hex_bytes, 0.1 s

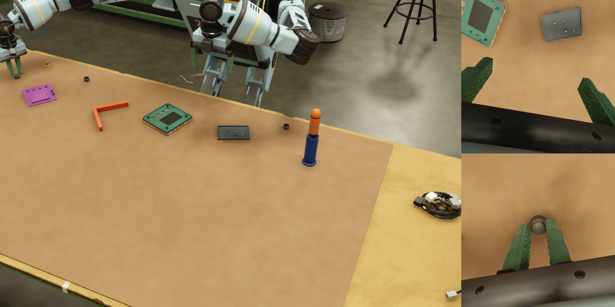R -846 1135 1868, 0 100 0, -73 0 -68, 21. L -46 885 1501, 0 100 1, 92 1 -40, 110. Base. Camera 1161, 1 64 77, 100 -2 0

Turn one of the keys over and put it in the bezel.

800800800800800800CF3800800800800800800000800800800
